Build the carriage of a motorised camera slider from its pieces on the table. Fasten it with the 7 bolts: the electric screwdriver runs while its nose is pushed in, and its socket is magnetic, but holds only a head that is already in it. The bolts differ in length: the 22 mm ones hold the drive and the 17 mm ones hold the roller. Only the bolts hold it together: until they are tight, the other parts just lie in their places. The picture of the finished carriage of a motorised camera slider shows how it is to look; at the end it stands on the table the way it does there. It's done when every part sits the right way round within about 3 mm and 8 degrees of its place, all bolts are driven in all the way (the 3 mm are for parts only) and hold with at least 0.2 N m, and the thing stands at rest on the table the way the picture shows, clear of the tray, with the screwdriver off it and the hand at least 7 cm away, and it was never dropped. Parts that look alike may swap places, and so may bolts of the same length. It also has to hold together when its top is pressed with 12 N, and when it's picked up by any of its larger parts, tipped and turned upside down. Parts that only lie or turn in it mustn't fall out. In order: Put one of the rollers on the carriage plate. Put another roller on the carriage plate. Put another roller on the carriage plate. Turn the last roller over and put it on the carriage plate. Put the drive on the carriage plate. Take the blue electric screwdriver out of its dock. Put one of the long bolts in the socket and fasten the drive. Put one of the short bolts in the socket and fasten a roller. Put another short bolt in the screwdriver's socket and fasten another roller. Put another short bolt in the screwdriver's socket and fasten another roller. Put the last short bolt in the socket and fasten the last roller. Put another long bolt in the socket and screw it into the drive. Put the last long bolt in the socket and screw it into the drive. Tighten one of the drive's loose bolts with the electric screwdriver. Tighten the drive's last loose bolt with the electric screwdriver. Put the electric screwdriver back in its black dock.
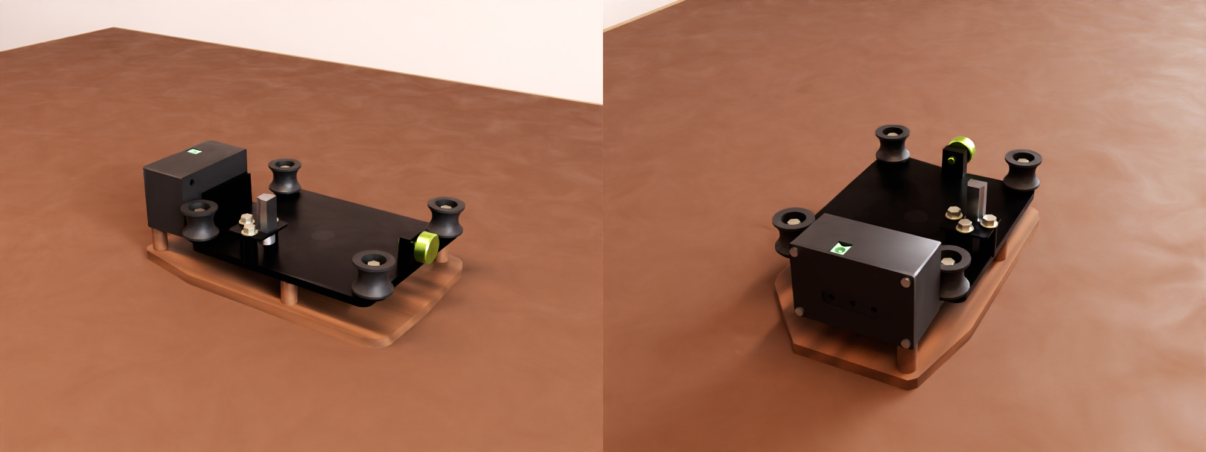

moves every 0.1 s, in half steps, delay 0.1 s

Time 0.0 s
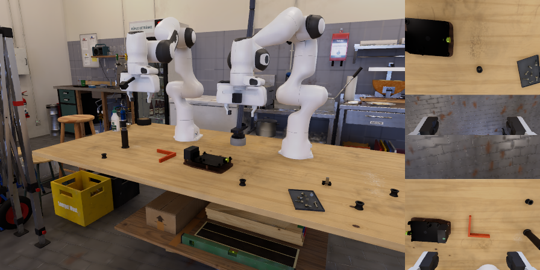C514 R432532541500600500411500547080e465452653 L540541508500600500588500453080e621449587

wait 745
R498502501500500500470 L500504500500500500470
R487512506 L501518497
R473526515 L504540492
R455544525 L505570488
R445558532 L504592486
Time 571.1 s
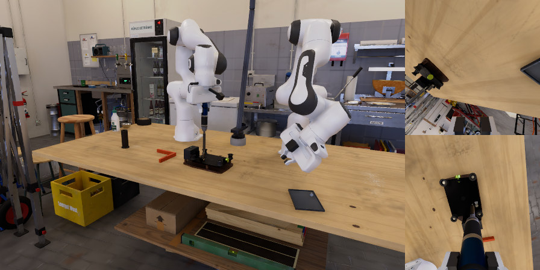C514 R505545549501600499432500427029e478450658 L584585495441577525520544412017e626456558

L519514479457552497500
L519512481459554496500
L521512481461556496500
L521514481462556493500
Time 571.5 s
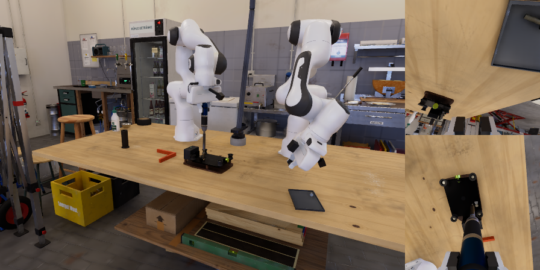C514 R505544549501600499432500427029e478450658 L589588491452585521482514403017e625456557

L521514479462556493500
L519514479464558492500
L523514478468558491500
L523514480472560490500
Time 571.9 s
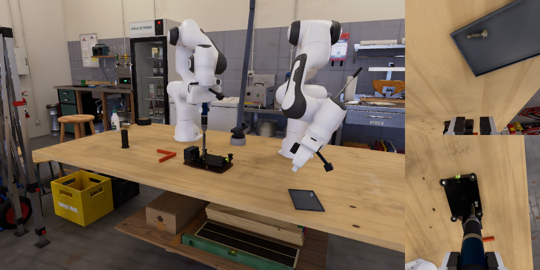C514 R505544549501600499432500427029e478450658 L593591486464592515443491418017e625457556

L523514480472562490500
L521514481474562489500
L521512479476562489500
L521512479479562488500
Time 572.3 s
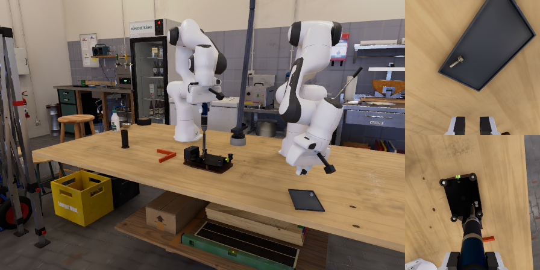C514 R505544549501600499432500427029e478450658 L598594482477597510412484455017e625458554

L523512478481562487500
L523512478483564486500
L523512478485564486500
L521514479487560485500
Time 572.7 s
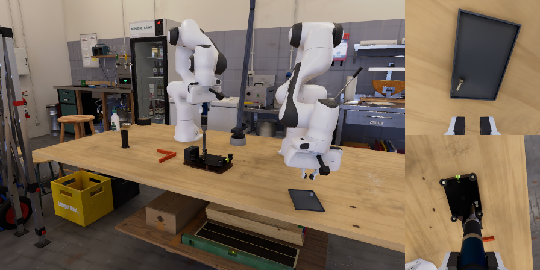C514 R505544549501600499432500427029e478450658 L602596478490599505401490503017e625460551

L519522481489550487500
L513532488493540490500
R500498500 L509538495496522495500
L501532497
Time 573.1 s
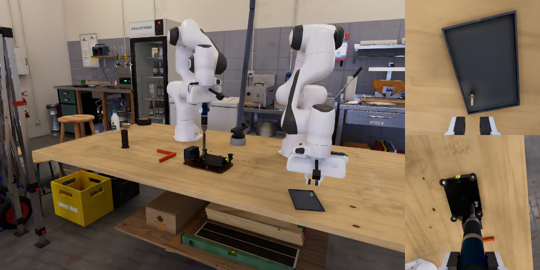C514 R505544549501600499432500427029e478450658 L606602475500600501407499538017e624463547

L500518500
hold
hold
hold
hold
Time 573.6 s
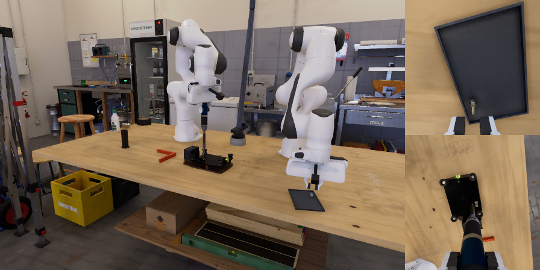C514 R505544549501600499432500427029e478450658 L606605475500600500408500538017e624465543

hold
hold
hold
hold
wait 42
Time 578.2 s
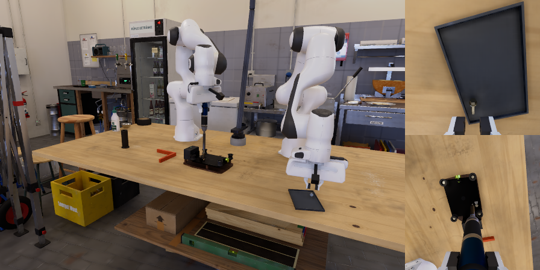C514 R505544549501600499432500427029e478450658 L606605475500600500407500538017e624465543

hold
hold
hold
hold
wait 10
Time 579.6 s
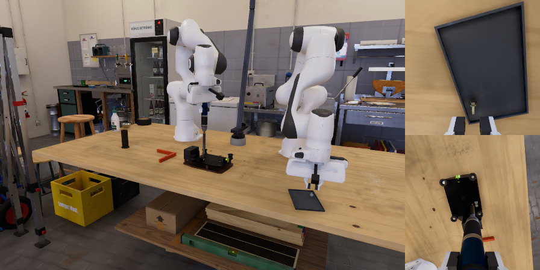C514 R505544549501600499432500427029e478450658 L606605475500600500407500538017e624465543

hold
hold
hold
hold
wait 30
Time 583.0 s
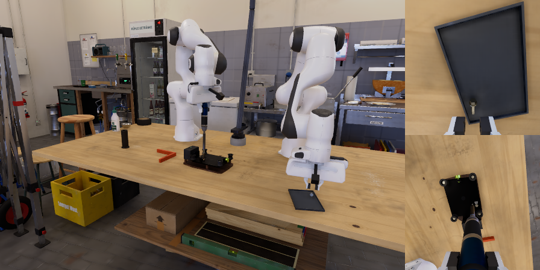C514 R505544549501600499432500427029e478450658 L606605475500600500407500538017e624465543

hold
hold
hold
hold
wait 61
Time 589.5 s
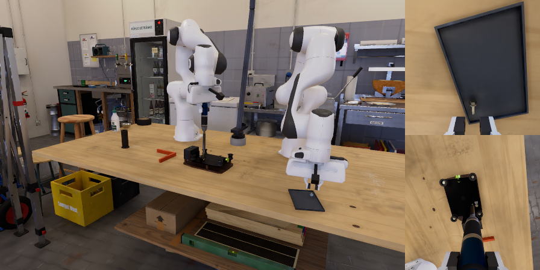C514 R505544549501600499432500427029e478450658 L606605475500600500407500538017e624465543

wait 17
R500500500 L500502500
R499506498 L498512501
R499510496 L498520501500502500500
R501512496 L499522503
R501508497 L500516500
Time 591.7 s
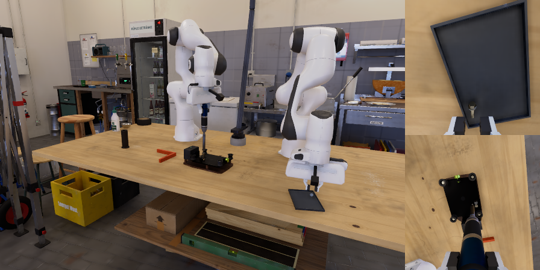C514 R504546549501600499432500427029e477450657 L606607475500600500408500538017e624467542

R500506500 L500512500
R500502500 L500508500
R500502500 L500504500
R500502500 L500504500
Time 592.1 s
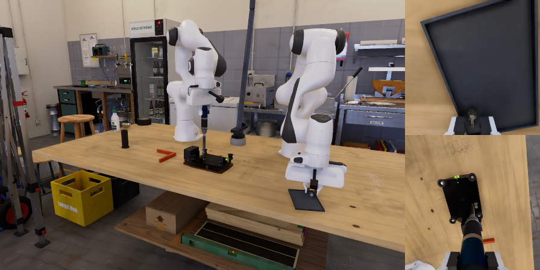C514 R505547548501600499432500427029e477451656 L606610475500600500408500539017e623468540

R500504500
L499502498
hold
hold
